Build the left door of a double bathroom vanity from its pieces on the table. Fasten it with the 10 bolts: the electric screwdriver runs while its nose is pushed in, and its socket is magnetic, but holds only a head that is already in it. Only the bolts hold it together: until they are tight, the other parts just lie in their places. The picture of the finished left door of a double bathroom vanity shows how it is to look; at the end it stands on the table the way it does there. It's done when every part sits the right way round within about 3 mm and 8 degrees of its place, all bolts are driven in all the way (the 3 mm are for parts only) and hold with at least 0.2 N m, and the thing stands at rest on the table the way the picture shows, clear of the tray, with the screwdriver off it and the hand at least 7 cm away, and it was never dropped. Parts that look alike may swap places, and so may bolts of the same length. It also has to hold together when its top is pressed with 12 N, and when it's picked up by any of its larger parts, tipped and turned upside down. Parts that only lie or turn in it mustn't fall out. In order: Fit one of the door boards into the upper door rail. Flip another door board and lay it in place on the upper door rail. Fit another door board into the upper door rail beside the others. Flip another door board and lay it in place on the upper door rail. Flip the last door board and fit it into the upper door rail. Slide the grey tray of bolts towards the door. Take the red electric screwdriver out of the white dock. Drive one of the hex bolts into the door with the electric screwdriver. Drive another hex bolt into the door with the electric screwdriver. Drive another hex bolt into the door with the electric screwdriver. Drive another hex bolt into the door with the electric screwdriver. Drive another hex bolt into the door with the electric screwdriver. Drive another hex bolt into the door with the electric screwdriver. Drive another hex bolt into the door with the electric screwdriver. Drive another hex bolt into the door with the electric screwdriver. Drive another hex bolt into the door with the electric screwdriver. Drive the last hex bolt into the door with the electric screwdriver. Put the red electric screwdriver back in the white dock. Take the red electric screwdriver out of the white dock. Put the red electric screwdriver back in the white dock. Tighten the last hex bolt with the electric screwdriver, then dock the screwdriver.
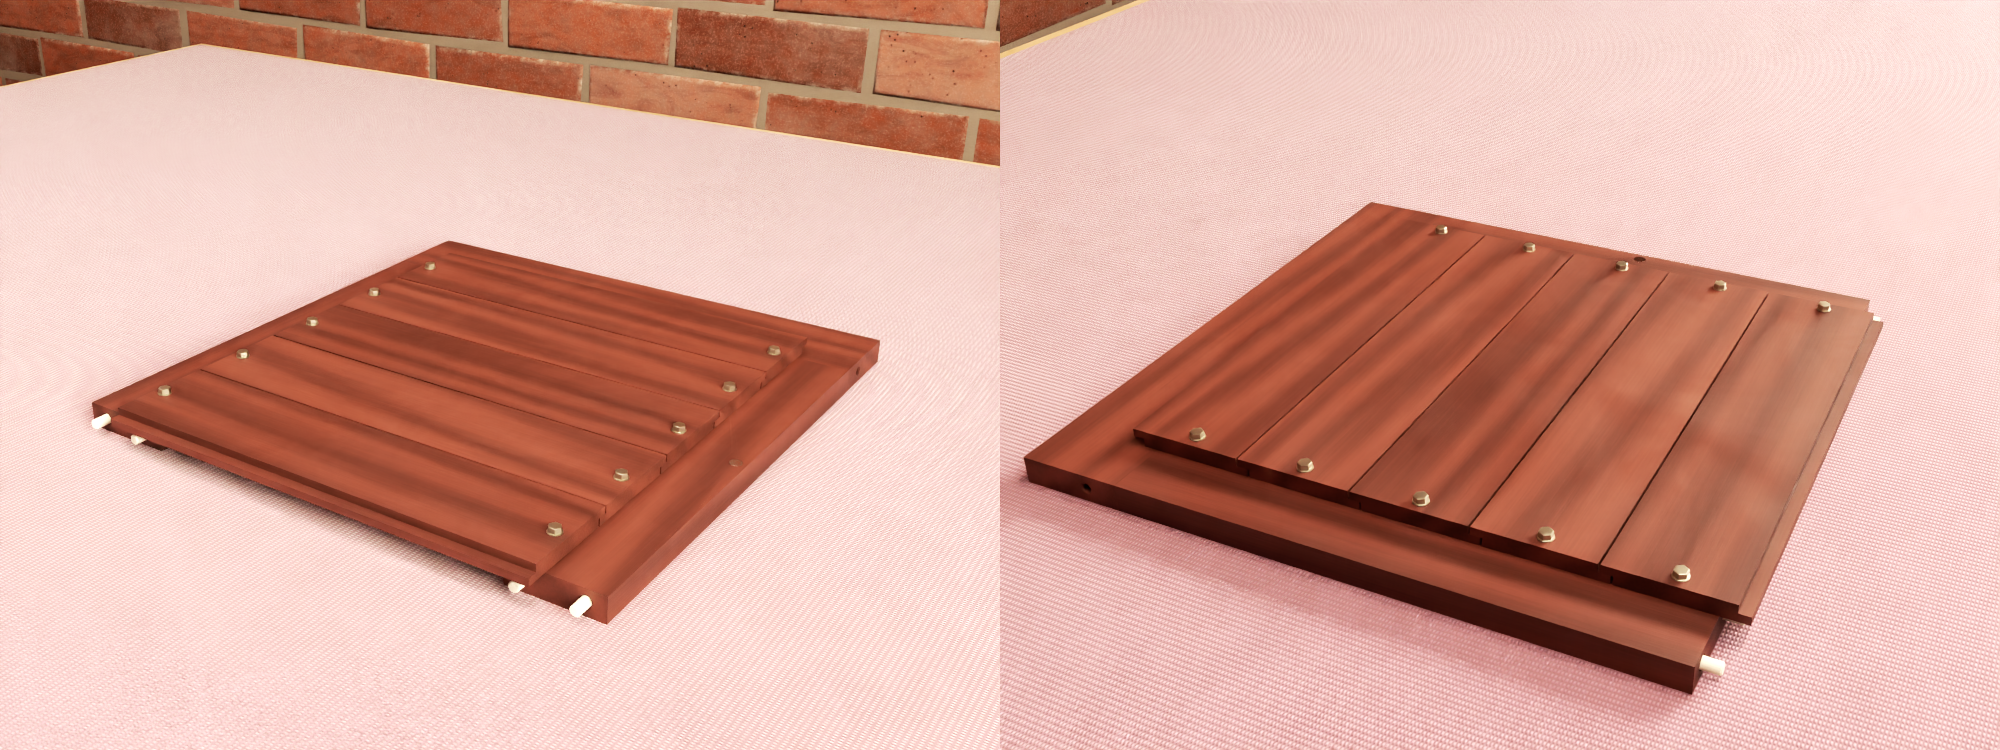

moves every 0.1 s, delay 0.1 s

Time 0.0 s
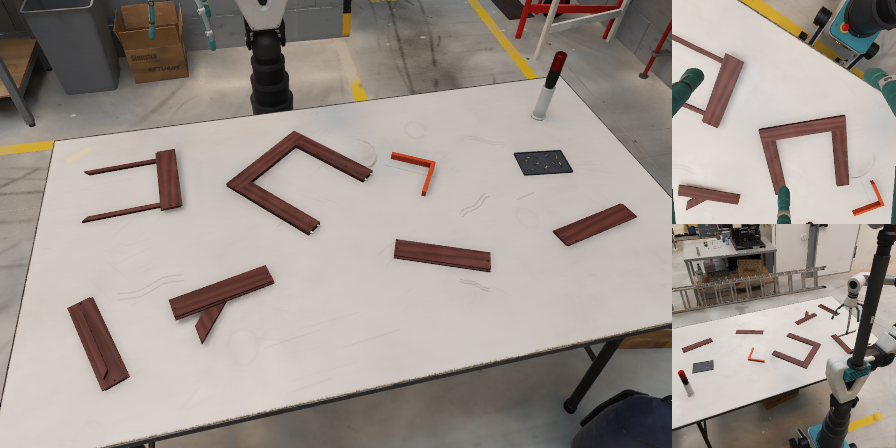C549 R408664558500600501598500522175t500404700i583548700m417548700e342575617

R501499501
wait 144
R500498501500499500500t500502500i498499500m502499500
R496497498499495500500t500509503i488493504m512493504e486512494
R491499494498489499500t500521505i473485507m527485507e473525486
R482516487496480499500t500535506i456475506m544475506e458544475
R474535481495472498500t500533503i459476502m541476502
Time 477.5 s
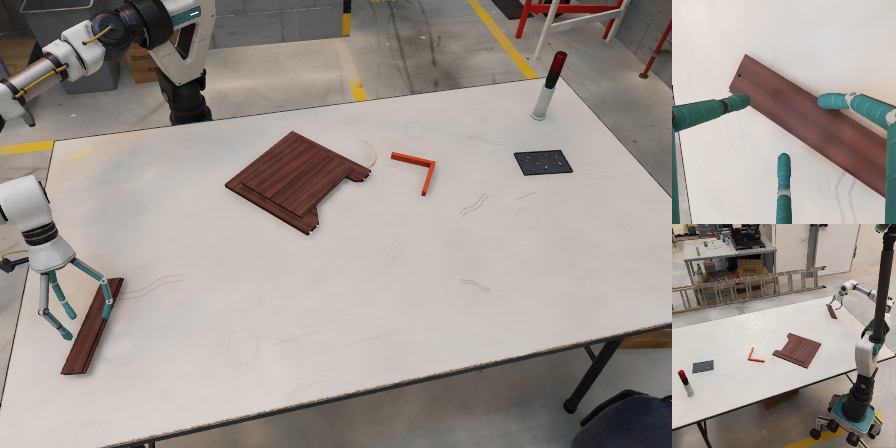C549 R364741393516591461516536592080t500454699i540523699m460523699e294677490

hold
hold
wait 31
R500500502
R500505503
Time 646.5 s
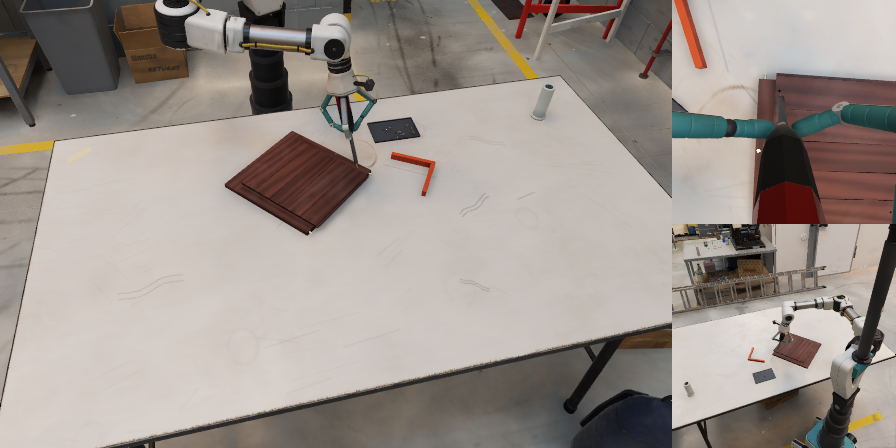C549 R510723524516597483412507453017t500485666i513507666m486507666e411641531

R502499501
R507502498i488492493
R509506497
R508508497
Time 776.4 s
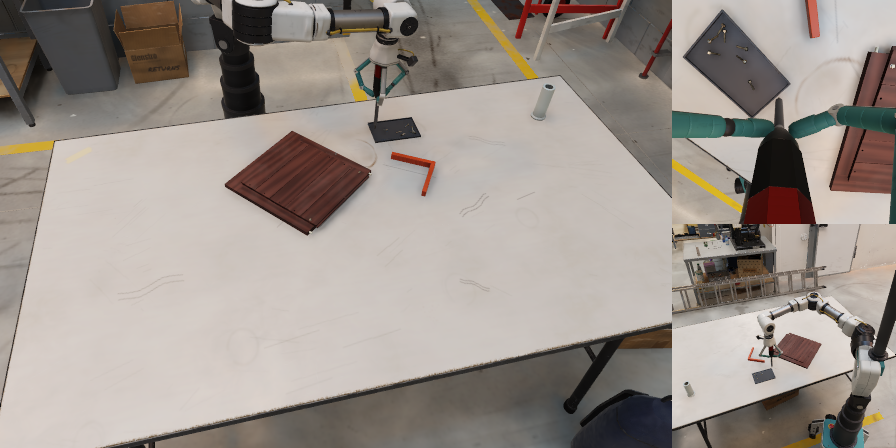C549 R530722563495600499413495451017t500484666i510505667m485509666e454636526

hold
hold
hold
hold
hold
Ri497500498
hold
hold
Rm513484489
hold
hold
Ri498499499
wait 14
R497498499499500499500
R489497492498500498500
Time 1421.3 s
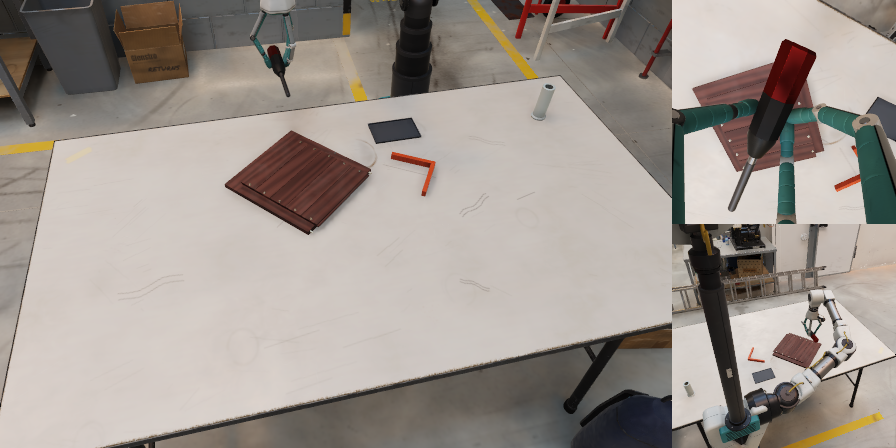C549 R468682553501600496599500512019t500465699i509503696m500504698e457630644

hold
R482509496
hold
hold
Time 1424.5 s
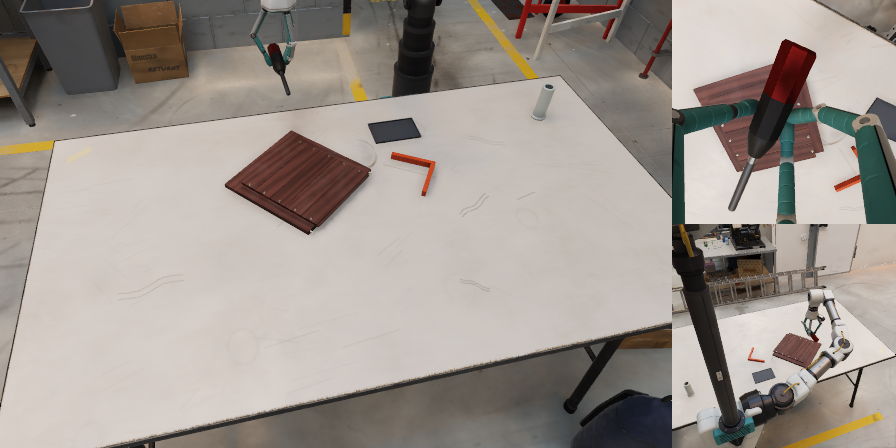C549 R466682553501600497599499512019t500465699i509503696m500504698e456630644

hold
hold
hold
hold
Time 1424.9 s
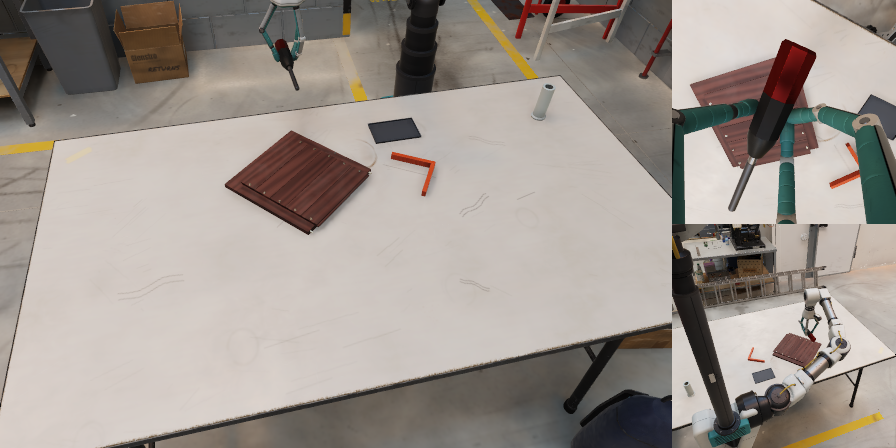C549 R471679554500600496599501512019t500465699i509503696m500504698e458630644

hold
hold
hold
hold
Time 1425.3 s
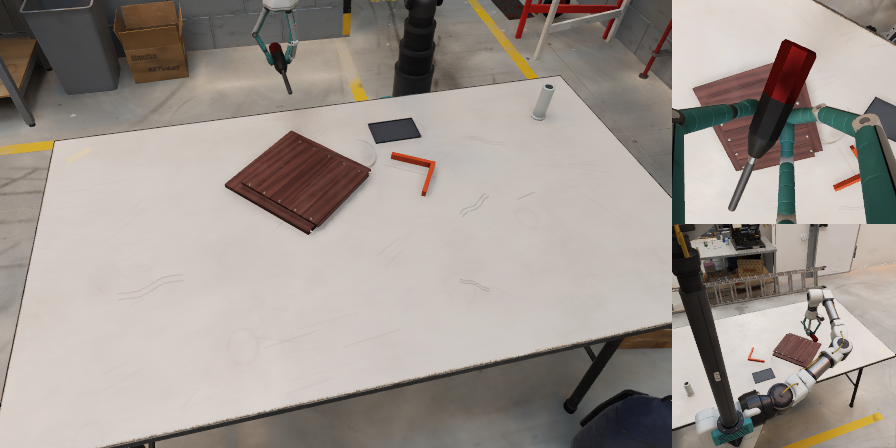C549 R467682553501600496599499512019t500465699i509503696m500504698e457630644

hold
hold
hold
hold
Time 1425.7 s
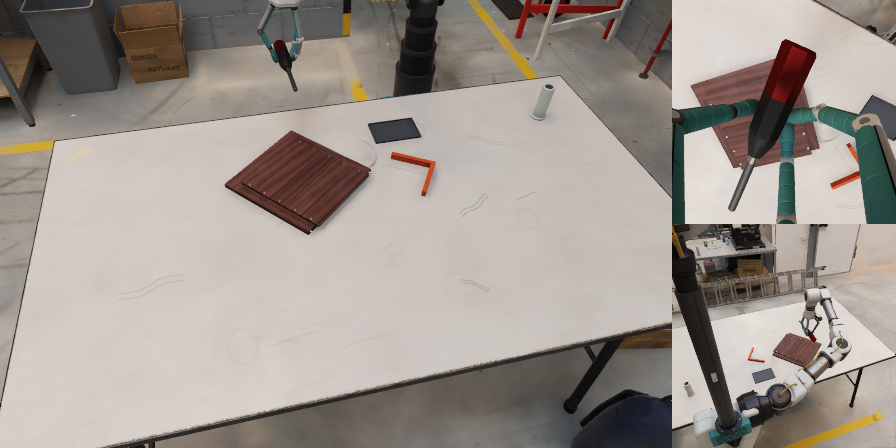C549 R470680554500600496599501512019t500465699i509503696m500504698e458630644

hold
hold
hold
hold
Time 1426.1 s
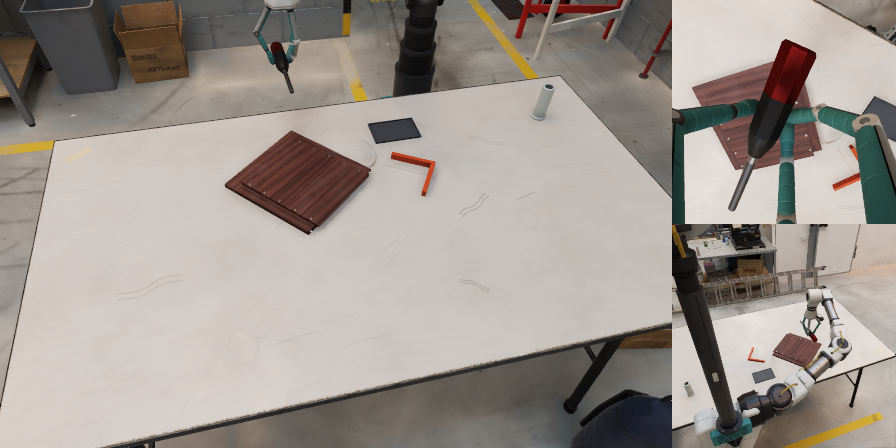C549 R467681554501600496599500512019t500465699i509503696m500504698e457630644

hold
hold
hold
hold
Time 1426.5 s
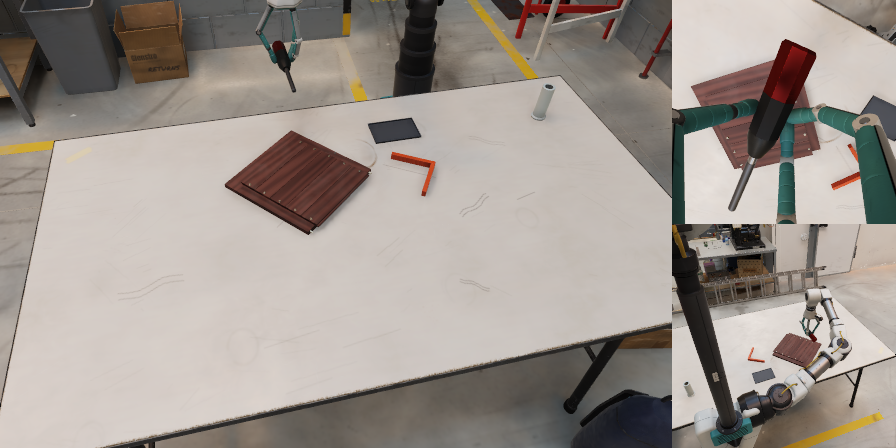C549 R470680554500600496599500512019t500465699i509503696m500504698e457630644

hold
hold
hold
hold
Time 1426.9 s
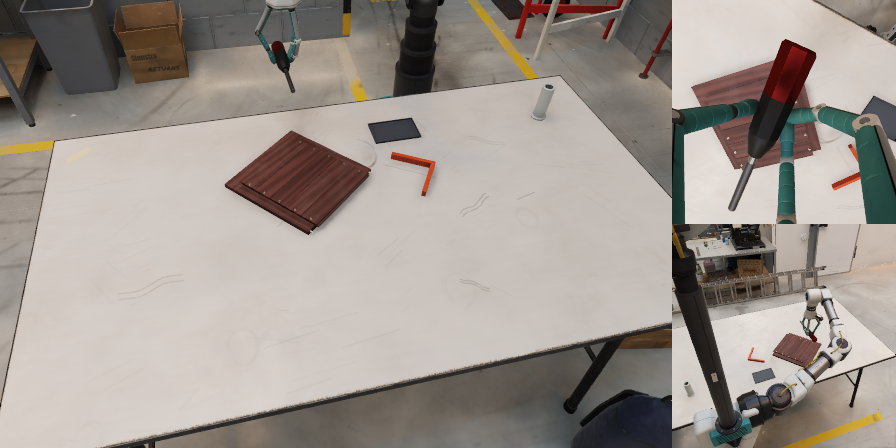C549 R468681554500600496599500512019t500465699i509503696m500504698e457630644

hold
hold
hold
hold
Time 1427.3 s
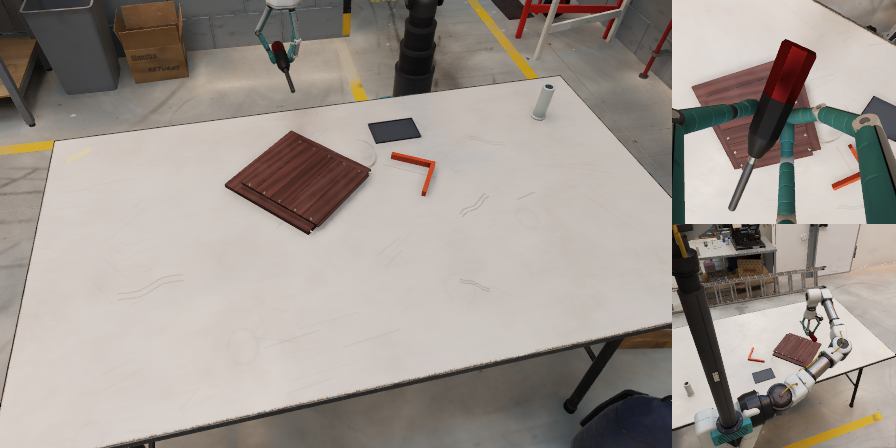C549 R469681554500600496599500512019t500465699i509503696m500504698e457630644

hold
hold
hold
hold
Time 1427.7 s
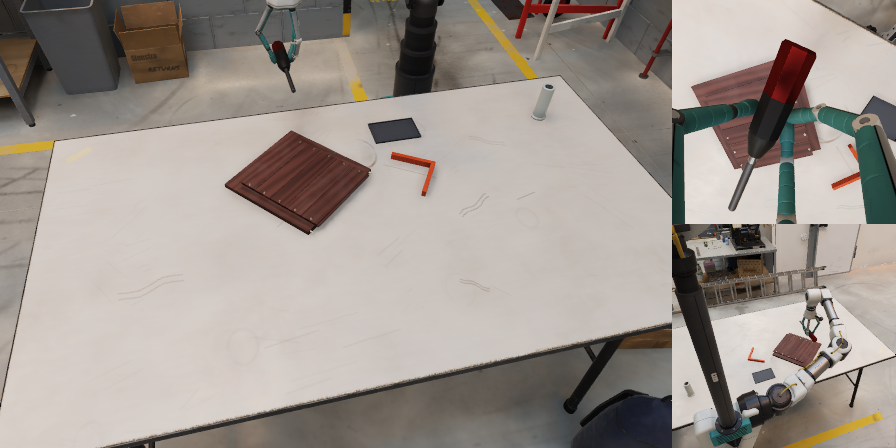C549 R469681554500600496599500512019t500465699i509503696m500504698e457630644

hold
hold
hold
hold
hold
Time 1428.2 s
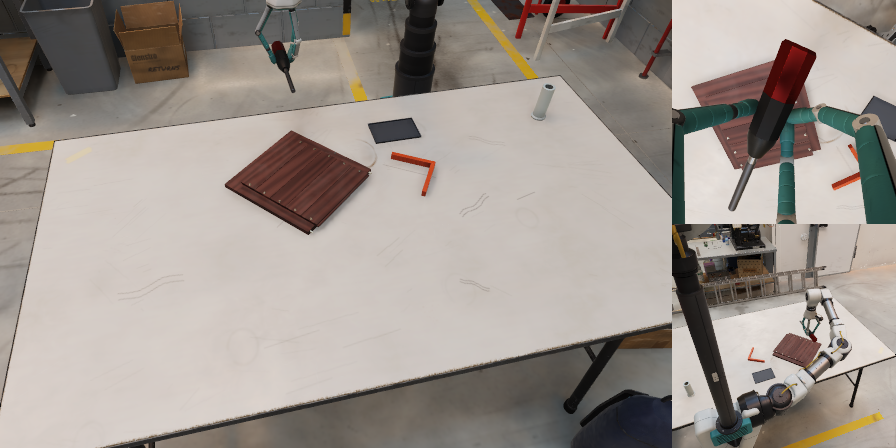C549 R469681554500600496599500512019t500465699i509503696m500504698e457630644

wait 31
R501490502
R502478502
R502465502
R503457502
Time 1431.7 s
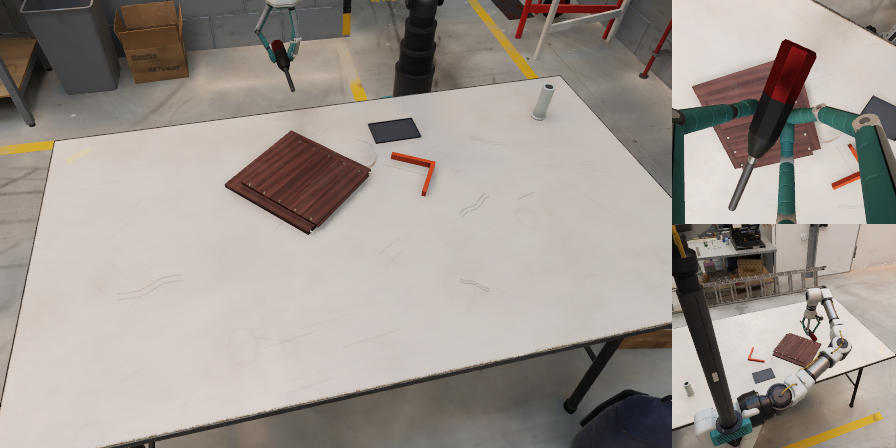C549 R469678554500600496599500512019t500465699i509503696m500504698e458629643

R507454503500501499500
R512453503500503498500
R522458506501506495500
R534466508501509492500
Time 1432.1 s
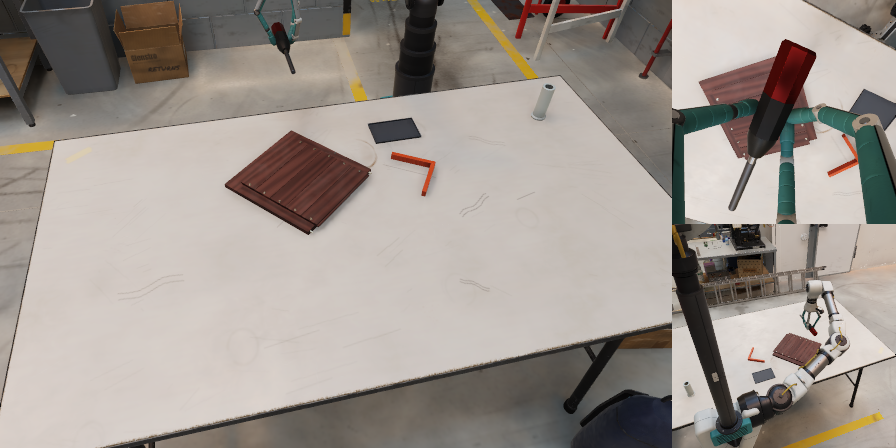C549 R470666554502600496599499511019t500465699i509503696m500504698e460625641

R545479511502512489500
R552490512503513488500
R556499513504514487500
R557503513505514486500
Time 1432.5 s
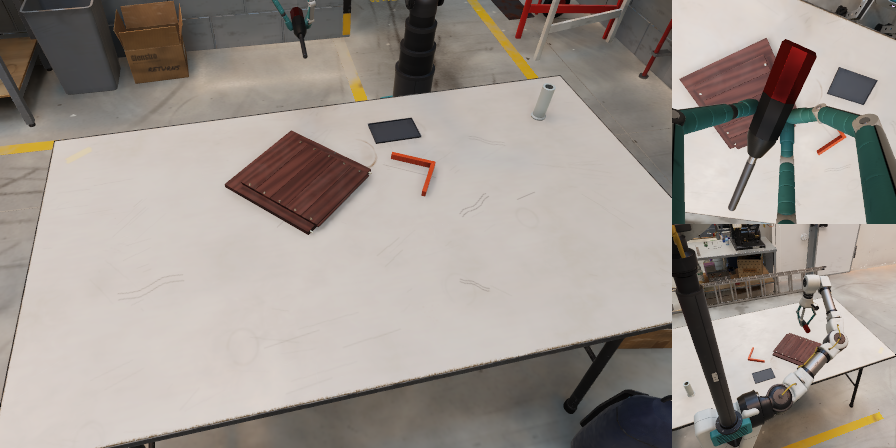C549 R483658556511599497599489499019t500465699i509503696m500504698e462624639

R557505513505514486500e497509502
R556506513505514486500
R556506513506514486500
R556507513507514486500
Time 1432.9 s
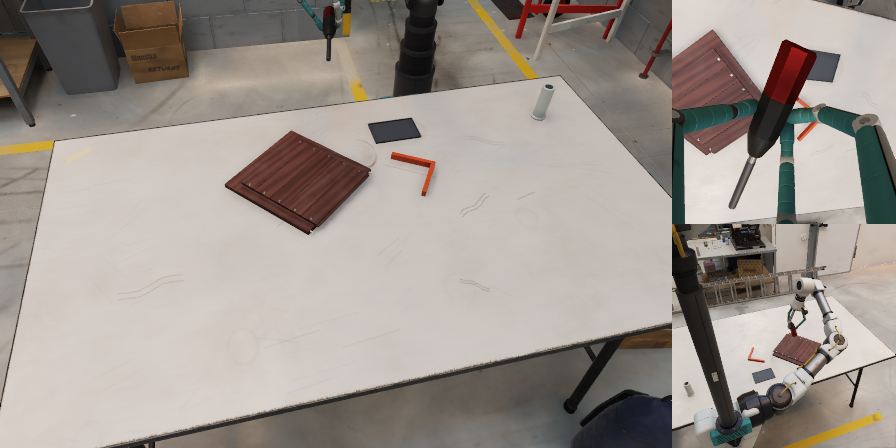C549 R502659559525597499595475483019t500465699i509503696m500504698e461627639

R557507513507514486500
R557506513507514486500
R557506514508514486500
R557505514508513486500
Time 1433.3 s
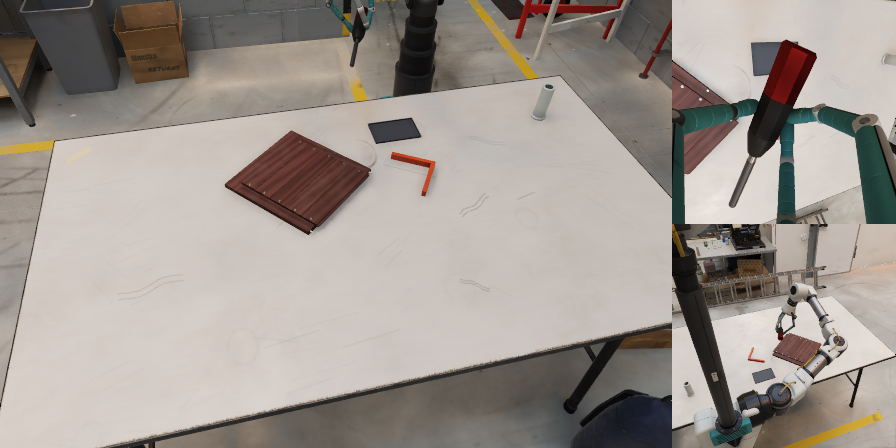C549 R523662563541591500585462465019t500465699i509503696m500504698e460631639

R557506514509513486500
R557506513510512486500e499508500
R557507513510512486500
R557507513510512486500
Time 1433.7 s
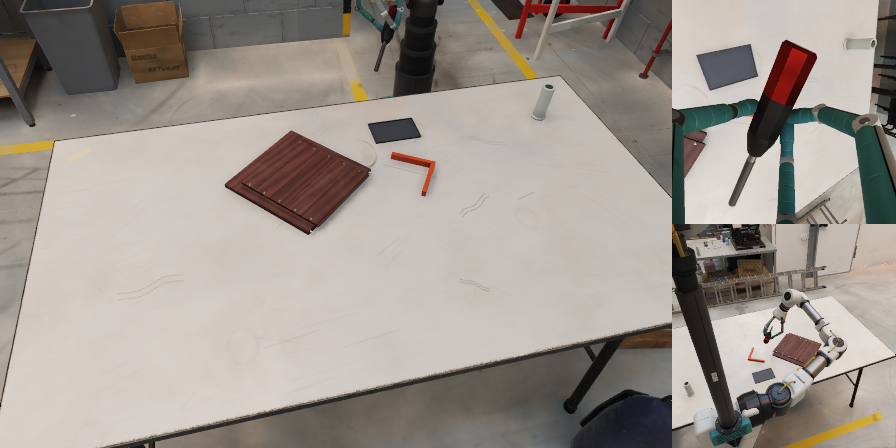C549 R540664566553585502574455451019t500465699i509503696m500504698e460633639

R557506513511512486500
R557506513511511486500
R557506513512511487500
R557507512512510487500
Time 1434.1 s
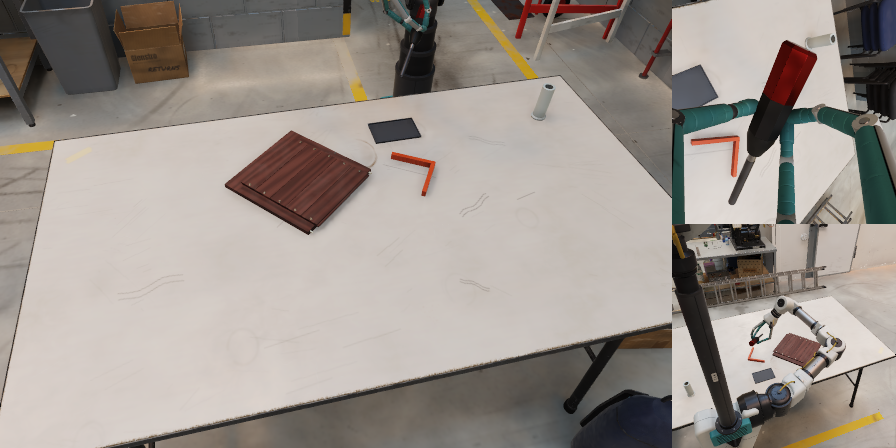C549 R559666569566575503559451436019t500465699i509503696m500503698e461635638

R558507512513510487500
R558508513513510487500e507506492
R558508514513509487500e507496493
R557508514513509487500e508489492
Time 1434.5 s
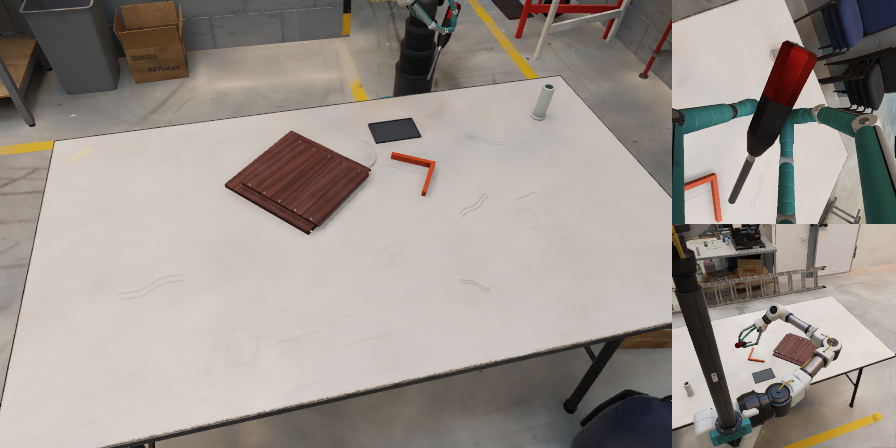C549 R579669572576565505545453424019t500465699i509503696m500503698e464639634

R557508514513509487500e510490489
R556509513514508487500e513496487
R557508512515508487500
R557506512515507487500i488481492e519506482
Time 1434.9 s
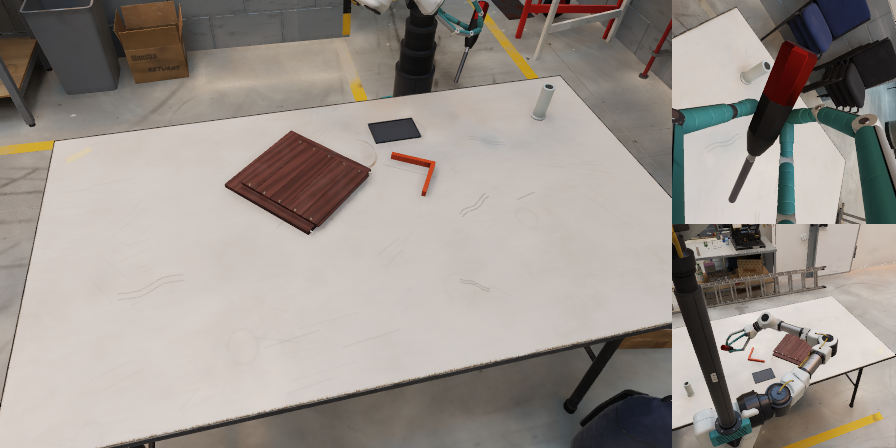C549 R600672577586551506529461413019t500465699i509503696m500503698e469636629

R558508514515507487500e522506479
R559509513515506488500e525506478
R558510511515506488500e527510478
R558509512515505488500e529516478
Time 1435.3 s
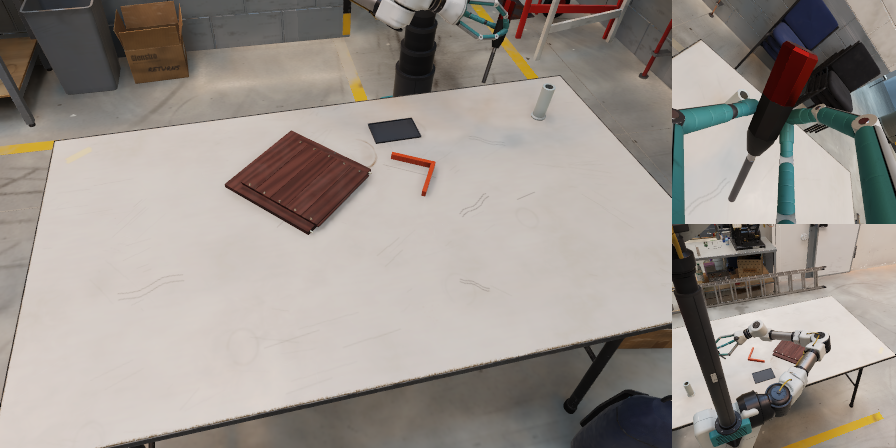C549 R617673580592538507519471406019t500465699i509503696m500503698e474637623

R557510515515505488500e530527479
R558511514516504488500
R558511513516504488500
R558510513516503487500
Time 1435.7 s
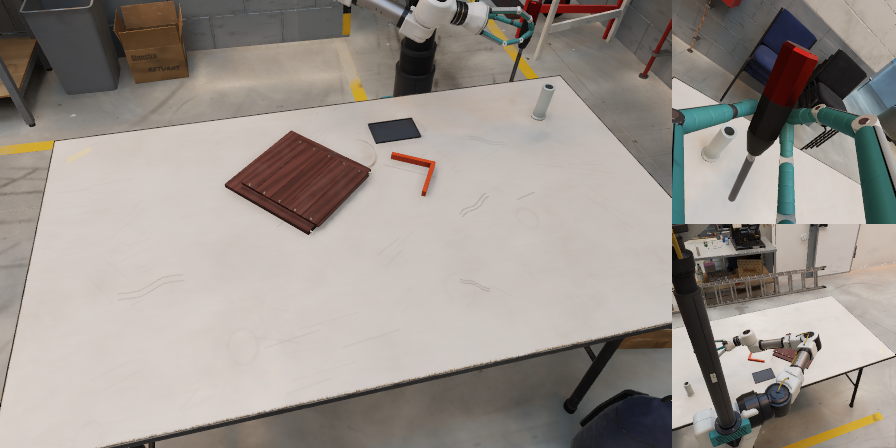C549 R636676583597524507511486402019t500465699i508503696m500503698e485643616

R558508514516503487500
R558507514516502487500
R553509512515502489500
R544513510512501490500m510472488
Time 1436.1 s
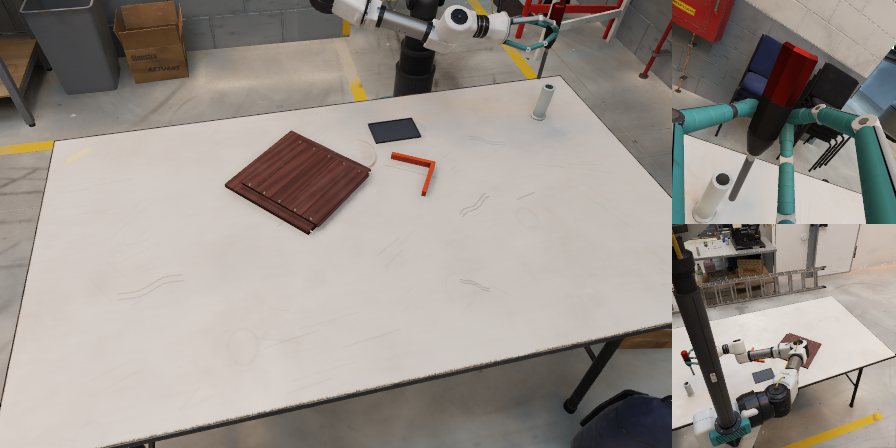C549 R655678586599509508508502400019t500465699i508503696m500503698e497662611

R530512508508501493500i489480492
R516508505
hold
R502499502501500499500
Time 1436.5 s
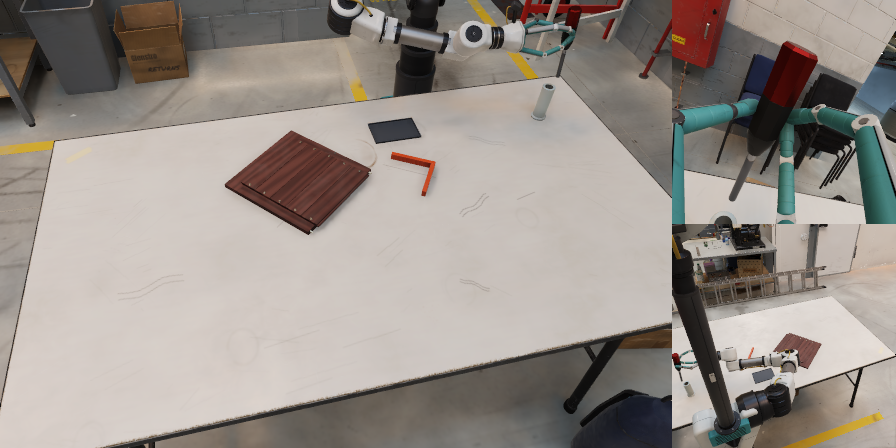C549 R667682588600499507508513401019t500465699i508503696m500504698e508677612

hold
hold
hold
hold
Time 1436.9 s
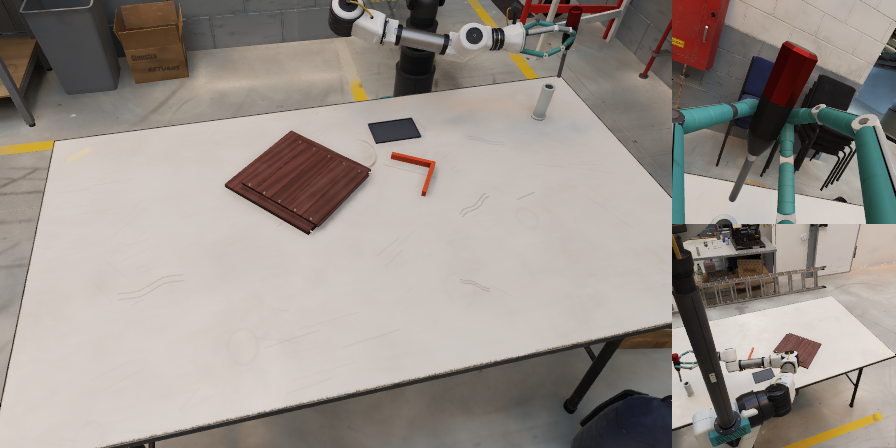C549 R667682588600499508508513401019t500465699i509503696m500504698e508677612

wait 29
Rt500538487m511472488
hold
hold
hold
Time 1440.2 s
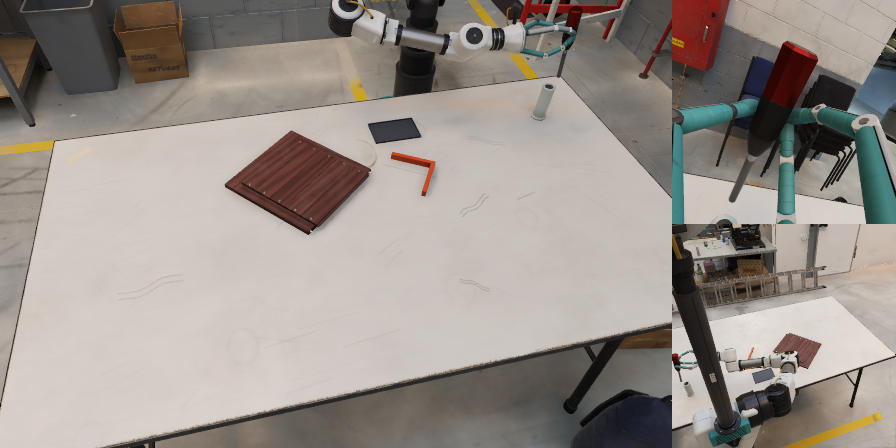C549 R667682588600499508508513401019t500465698i509503696m500504698e508677612

hold
hold
hold
hold
hold
hold
hold
hold
hold
hold
hold
hold
hold
hold
hold
hold
Rt500538488
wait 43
R501503502499500503500
R502509502498500507500
R502515502497500509500
R502518501497500509500
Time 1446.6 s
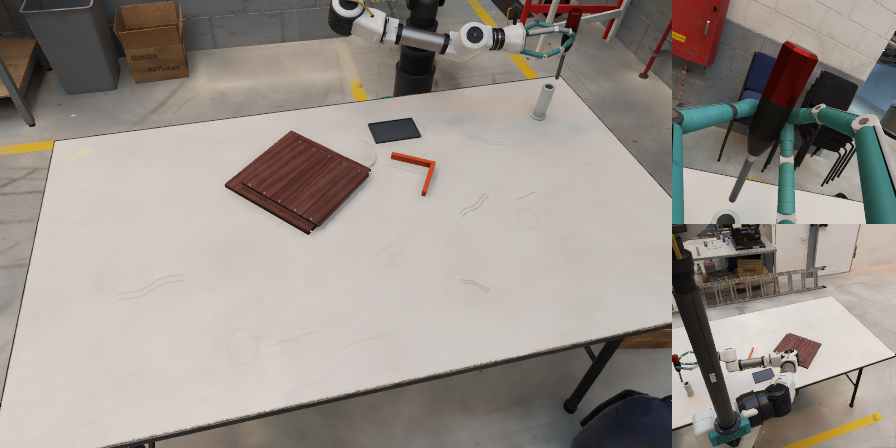C549 R668684589600503508507513401019t500465698i509503696m500504698e508676611

R501520501497499507500
R501520501
R500521502
R500521502
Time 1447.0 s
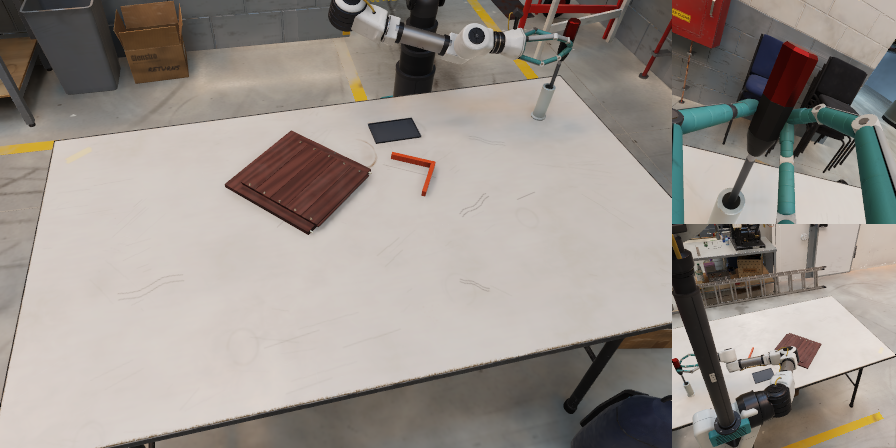C549 R668692588599510508507510401019t500465698i509503696m500504698e509672610

R500521502
R501521502
R501521502
R501521501
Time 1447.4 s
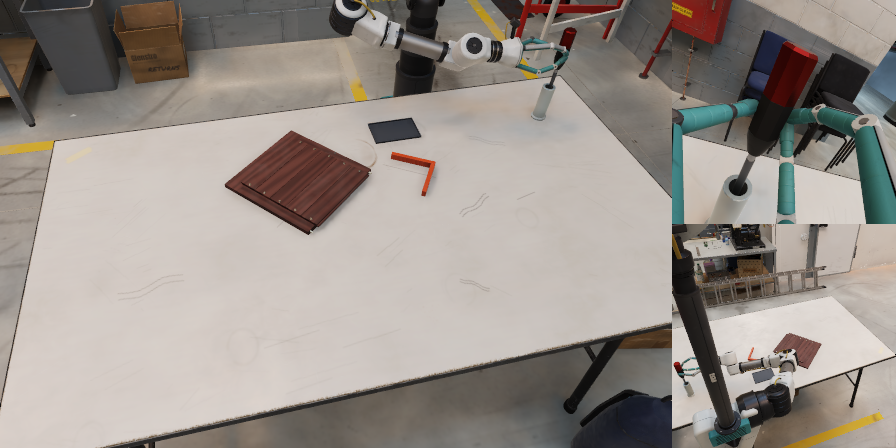C549 R668700589599510508507510401019t500465698i509503696m500504698e510677611

R500521502
R500520502
R500521502
R501521501
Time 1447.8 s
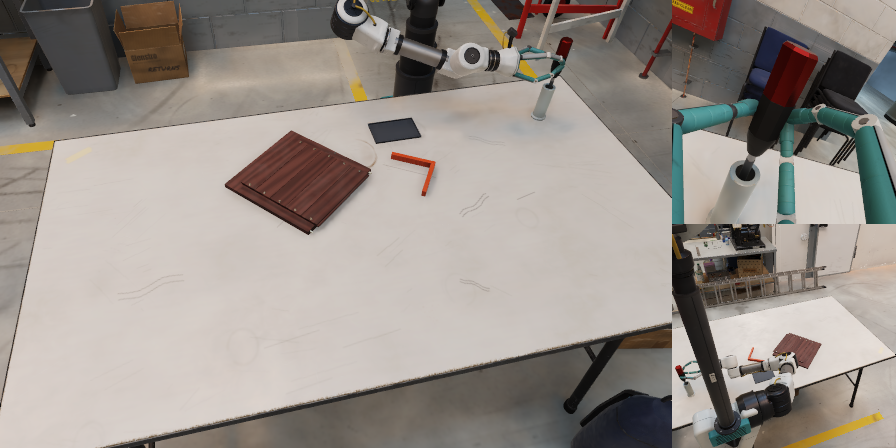C549 R667706589599510508507510401019t500465698i509503696m500504698e511680612

R501516501
hold
hold
hold
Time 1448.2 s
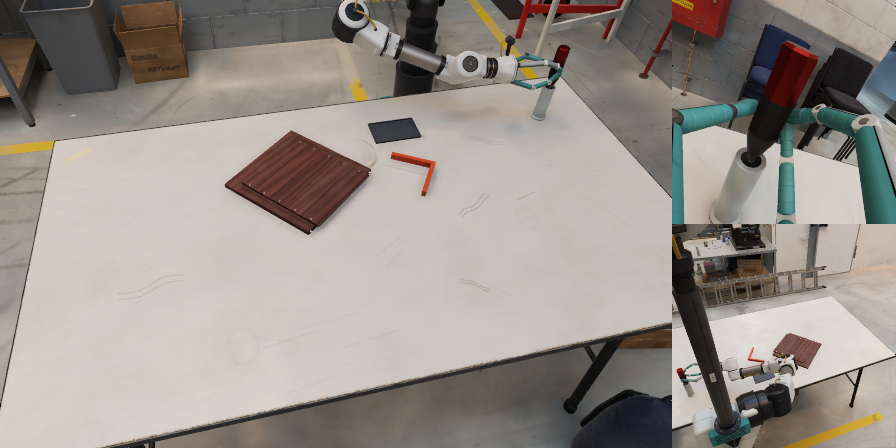C549 R668711589599510508507510401019t500465698i509503696m500504698e512683614

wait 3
R500499501
R500500501
R500502501
R501503501
R501503501
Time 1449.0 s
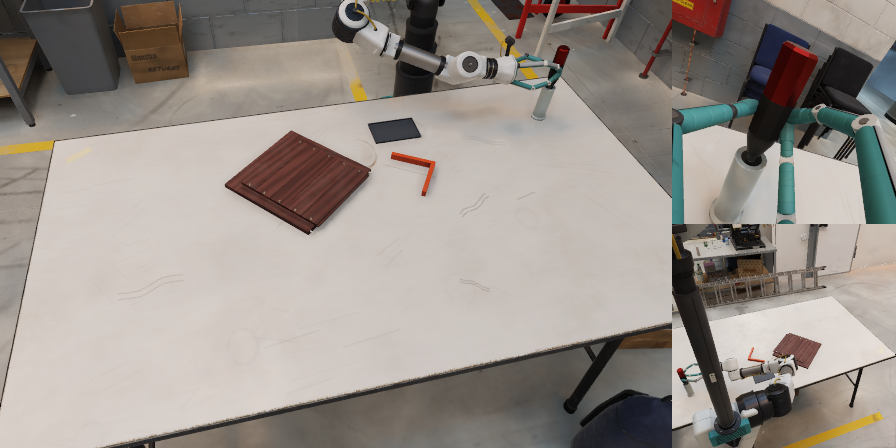C549 R667712589599510508507510401019t500465698i509503696m500504698e512683614

R501503501
R501502501
R501502502
R501502502
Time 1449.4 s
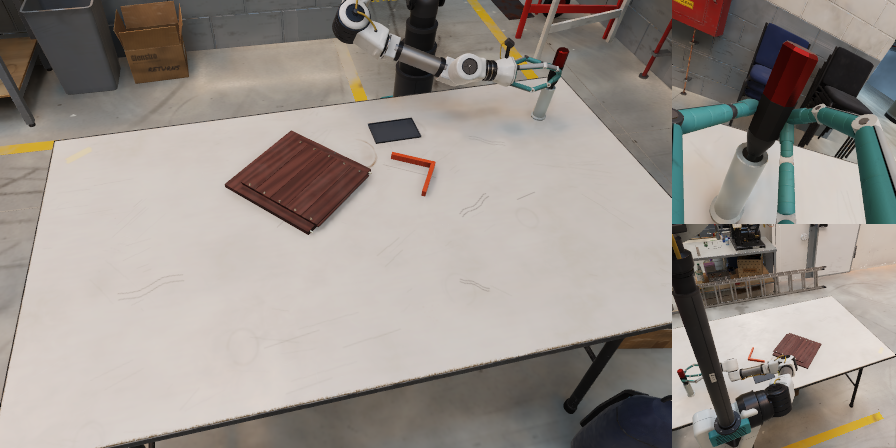C549 R668713588599510508507510401019t500465698i509503696m500504698e512684614

R500503502
R500503501
R500503501
R501503501
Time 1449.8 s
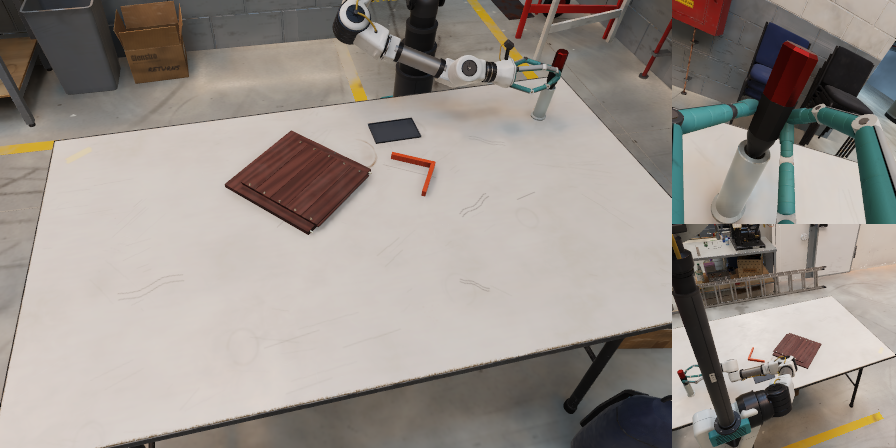C549 R667715588599510508507510401019t500465698i509503696m500504698e512685615

R501503501
R501503502
R501503501
R501503501
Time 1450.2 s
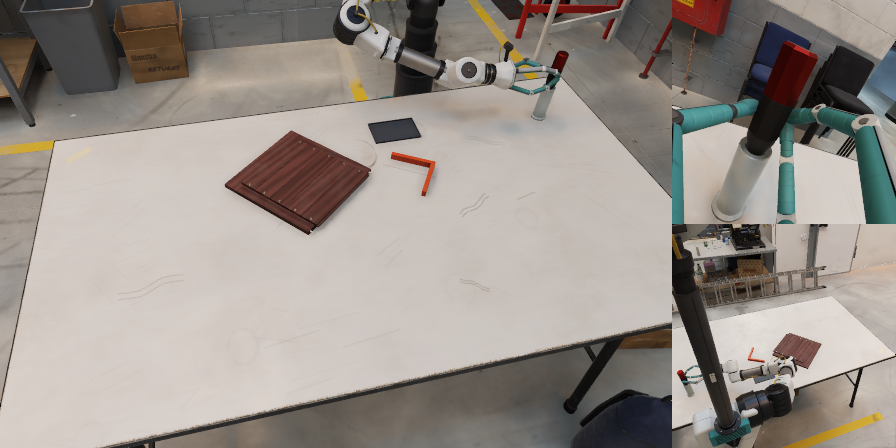C549 R668716589599510508507510401019t500465698i509503696m500504698e513686615

R501504501
R501498501
hold
R501498501i488480491
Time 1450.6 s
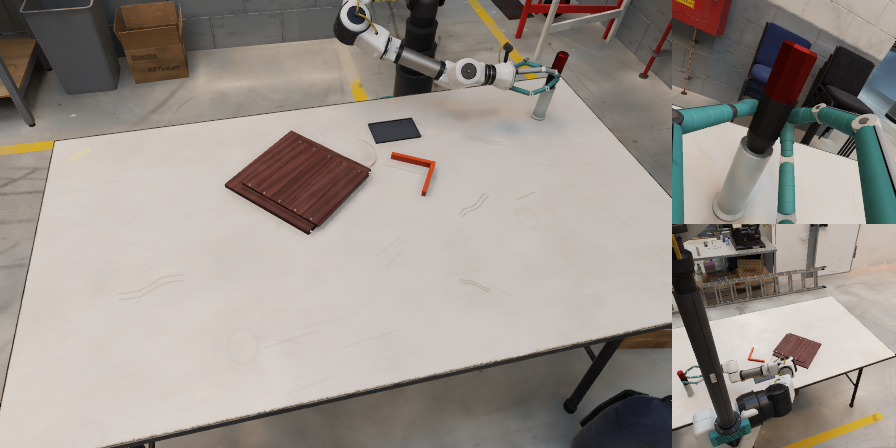C549 R668716589599510509507510401019t500465698i509503697m501504698e513686615

hold
hold
hold
hold
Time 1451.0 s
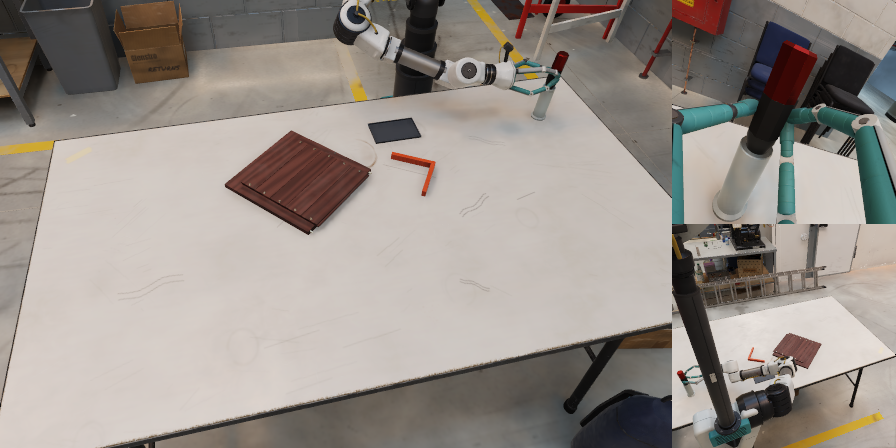C549 R668716589599511508507510401019t500465698i509503696m500504698e513686615

R501499501t500523494i492490495m510489494
Rt500504499i499498499m501497499
Rt500499500i501500500m499500500
Rt500498500i501500500m498500500
Rt500499500i502500500m498500500
Rt500499500i502500500m498500500
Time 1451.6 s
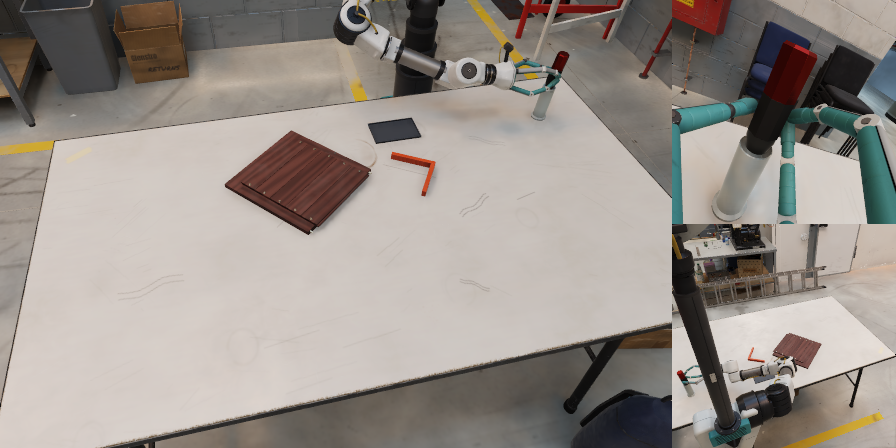C549 R668716588599510508507510401024t500462698i511505697m499506698e513686615

Rt500493500i511506501m489504500
Rt500487501i520512502m476509500
Rt500490501i517511502m474511500
Rt500498501m481509501
Rt500503500i503503501
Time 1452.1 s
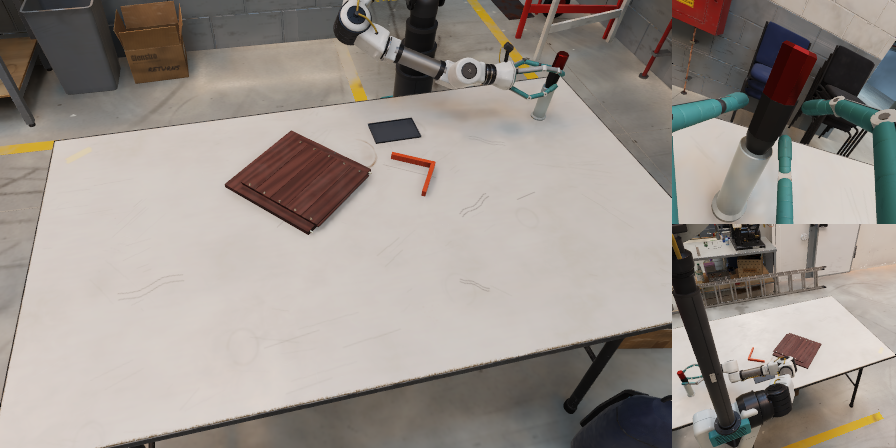C549 R668716588599510508507510401059t500450699i528515699m477514699e513686615

Rt500504500
Rt500493500i510506500m491505500
Rt500486500i514508500m486508500
Rt500482500i517510500m483509500
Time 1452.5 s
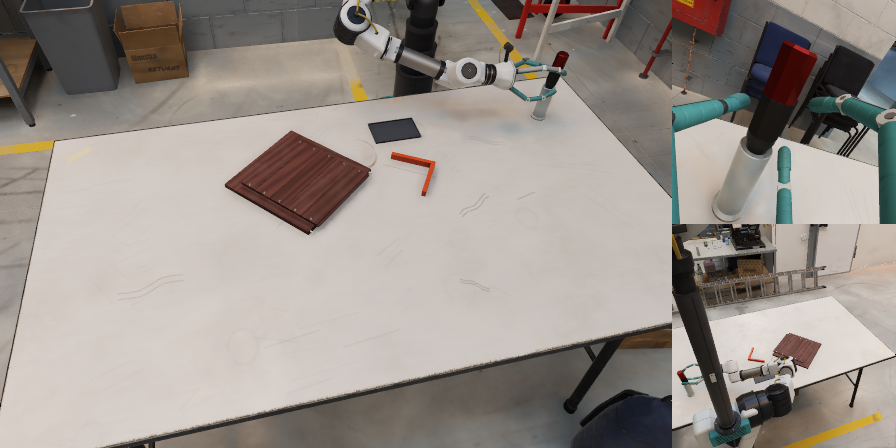C549 R668716588599510508507510401071t500452699i533519700m467520699e513686615

Rt500483500i516509500m484509500
Rt500487500i513508500m487507500
Rt500494500
Rt500501500i503502500
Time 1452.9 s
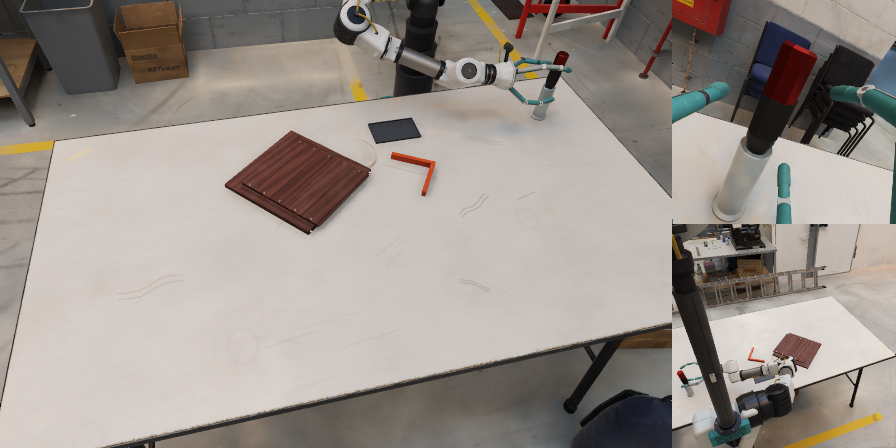C549 R668716588599510508507510401121t500427699i556532700m444532700e513686615

Rt500503500
Rt500504500
Rt500504500
hold
Rt500502500
hold
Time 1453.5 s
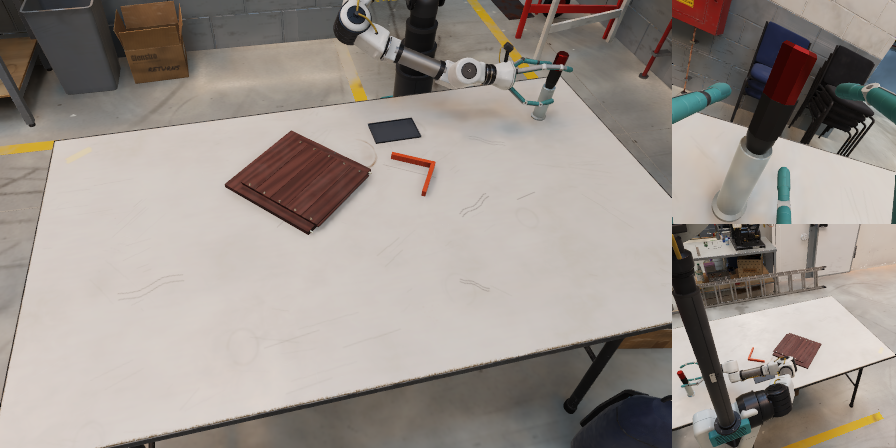C549 R668716588599510508507510401120t500433699i557533700m443533700e513686615

hold
R497498501
R488497500
R477496499
R470495499
R467493499
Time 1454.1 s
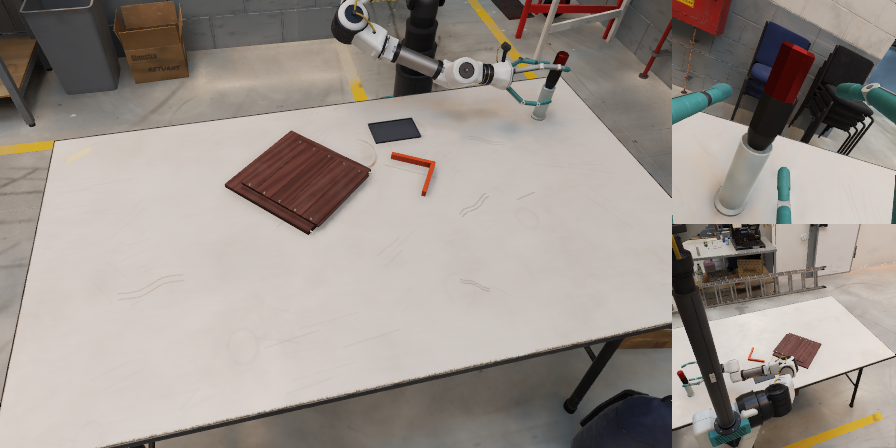C549 R665716588599510508507510401120t500433699i557533700m443533700e510685615

R466490499
R469484499
R475473498
R484461499
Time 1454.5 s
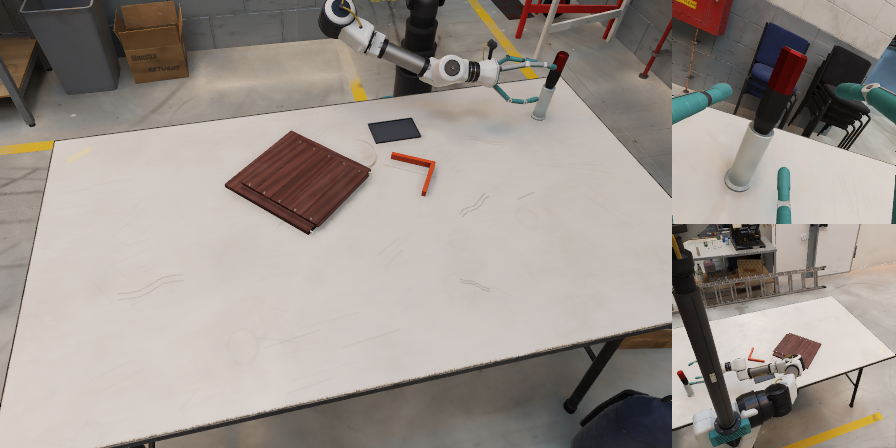C549 R654713588599510508507510401120t500433699i557533700m443533700e501681617

R491452499
R495448500500500500500
R497447501
R497448502
